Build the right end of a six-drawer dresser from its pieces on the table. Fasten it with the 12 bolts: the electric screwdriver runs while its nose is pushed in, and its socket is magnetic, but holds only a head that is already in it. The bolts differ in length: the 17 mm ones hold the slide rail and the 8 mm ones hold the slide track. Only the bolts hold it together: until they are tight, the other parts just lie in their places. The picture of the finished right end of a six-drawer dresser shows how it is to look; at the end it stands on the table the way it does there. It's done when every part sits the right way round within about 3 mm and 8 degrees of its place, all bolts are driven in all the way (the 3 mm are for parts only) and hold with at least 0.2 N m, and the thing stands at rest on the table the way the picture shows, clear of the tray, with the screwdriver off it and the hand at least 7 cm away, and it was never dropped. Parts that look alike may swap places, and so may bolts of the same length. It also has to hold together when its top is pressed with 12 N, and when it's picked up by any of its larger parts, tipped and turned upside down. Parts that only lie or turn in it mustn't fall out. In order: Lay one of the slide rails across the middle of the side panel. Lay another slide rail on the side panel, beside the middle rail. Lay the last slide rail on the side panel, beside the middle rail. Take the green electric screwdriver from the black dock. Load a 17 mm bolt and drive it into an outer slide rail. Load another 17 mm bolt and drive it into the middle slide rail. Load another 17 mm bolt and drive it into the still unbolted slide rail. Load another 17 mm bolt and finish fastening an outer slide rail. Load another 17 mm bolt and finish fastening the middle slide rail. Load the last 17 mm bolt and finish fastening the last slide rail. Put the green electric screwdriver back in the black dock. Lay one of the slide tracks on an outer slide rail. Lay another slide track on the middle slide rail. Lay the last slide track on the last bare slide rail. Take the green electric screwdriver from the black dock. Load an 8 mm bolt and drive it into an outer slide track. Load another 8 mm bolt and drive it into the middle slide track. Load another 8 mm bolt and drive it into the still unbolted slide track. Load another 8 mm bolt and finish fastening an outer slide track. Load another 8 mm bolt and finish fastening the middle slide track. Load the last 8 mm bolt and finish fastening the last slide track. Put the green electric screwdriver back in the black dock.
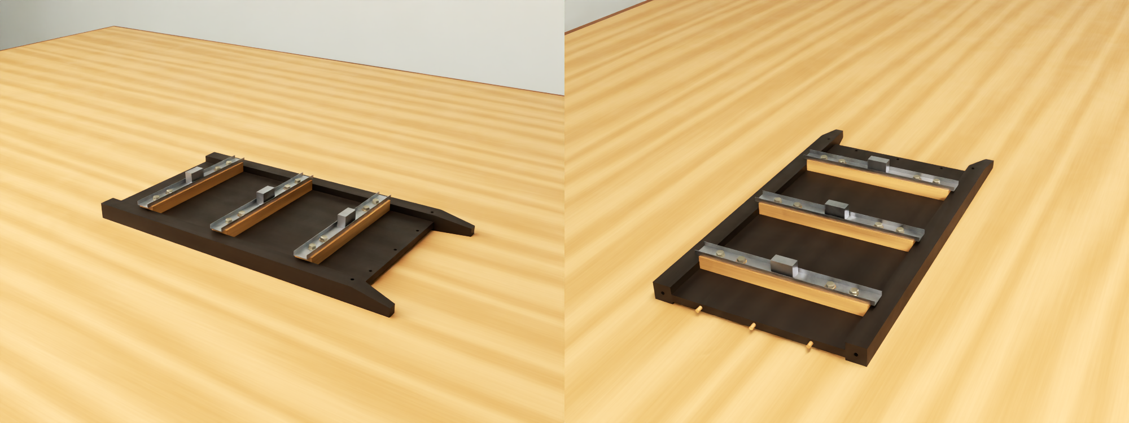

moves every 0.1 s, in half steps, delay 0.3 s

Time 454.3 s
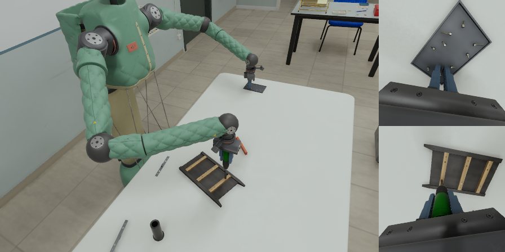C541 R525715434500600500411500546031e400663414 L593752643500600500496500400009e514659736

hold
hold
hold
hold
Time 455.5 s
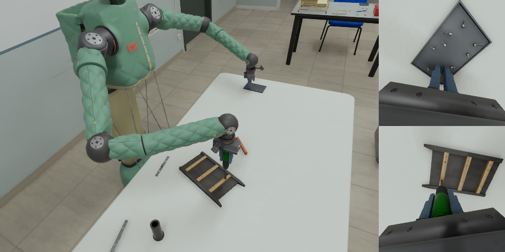C541 R525716434500600499411500546031e399663414 L593752643500600500496500400010e514659736

hold
hold
hold
hold
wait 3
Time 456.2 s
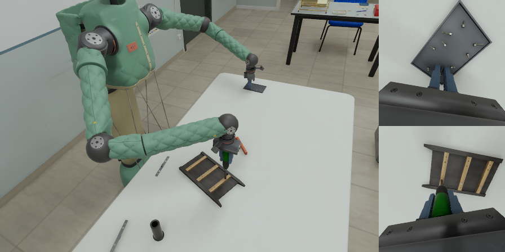C541 R525716434500600499411500546031e400663414 L593752643500600500496500400010e514659736

hold
hold
hold
hold
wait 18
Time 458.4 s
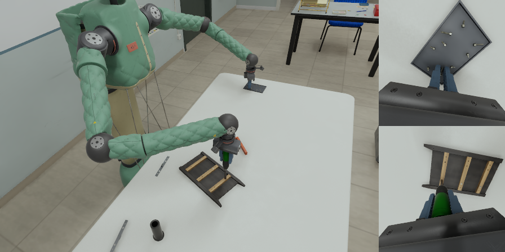C541 R525716434500600499411500546031e400663414 L593752643500600500496500400010e514659736

hold
hold
hold
hold
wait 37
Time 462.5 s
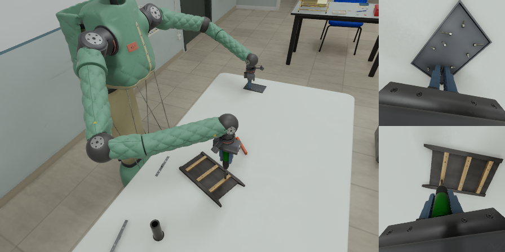C541 R525716434500600499411500546031e400663414 L593752643500600500496500400010e514659736

hold
L497496500500500500491
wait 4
R497500500 L497488500
R497492500 L497474500
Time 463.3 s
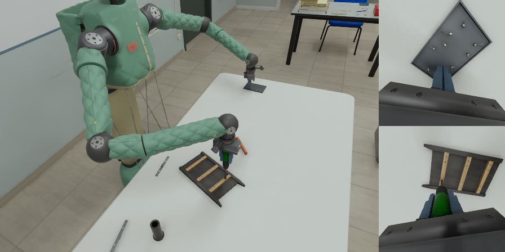C541 R525716434500600499411500546031e400663414 L593752644499600500496500400002e514659736

R493492498504500495500 L496456498
R485498493506500491500 L494444492500500503500
R478500487512500486500 L482448469496498508500
R473500480516500481500 L470464443492494513500
R471502477519500481500 L460482415489492518500
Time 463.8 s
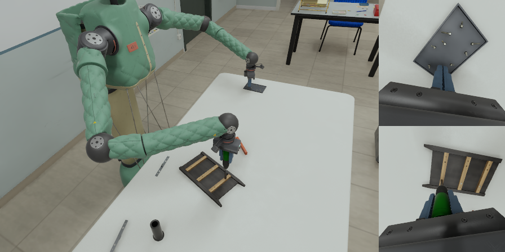C541 R525715434500600500411500546031e399663414 L593747643500600500496500400002e513657737

R468504477517500483500 L454490397487490522500
R472504479516500481500 L450494395486488525500
R473504480514500482500 L450494398487488527500e526552438
R479502485509500488500 L448494396487488527500
